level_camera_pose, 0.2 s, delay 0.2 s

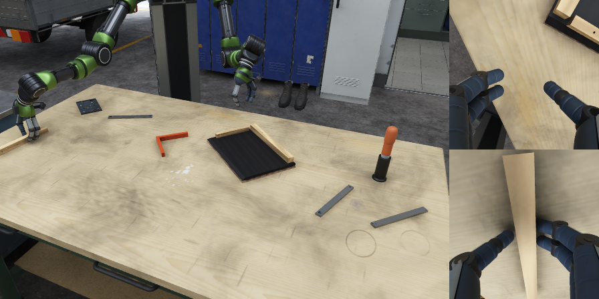R -808 744 1304, -9 98 -16, 86 0 -52, 27, tips 0 -22 146, 12 23 146, -12 23 147. L 80 662 1454, 3 100 -1, -70 2 -72, 50, tips 0 34 145, 12 -33 146, -12 -33 147. Base. Camera 764, 0 53 85, 100 0 0
R298686576491598484586500448027t500500500i500500500m500500500 L520665614503600499430502428050t500500500i500500500m500500500 B500500500

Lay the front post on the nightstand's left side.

R298686576491598484586500449004t500508500i500496500m500497500 L520665614503600499430502428051
